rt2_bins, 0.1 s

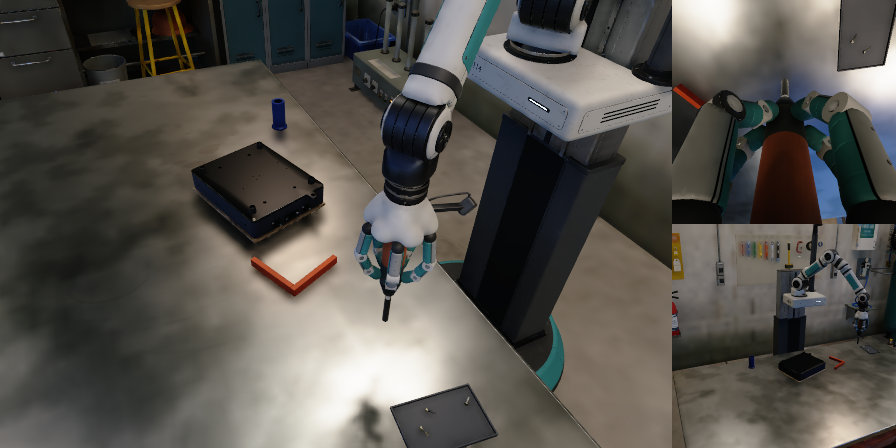R 551 281 216, 2 -1 -100, 94 35 1, 30, tips 0 -22 146, 22 -6 146, 14 20 146, -13 20 147, -21 -6 146. Base. Camera 874 729 773, -34 -68 -65, -90 43 2

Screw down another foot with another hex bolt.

0 127 147 127 128 128 135 230 128 128 128 128 128 128 128 128 128 128 128 128 128 128 128 128 128 128
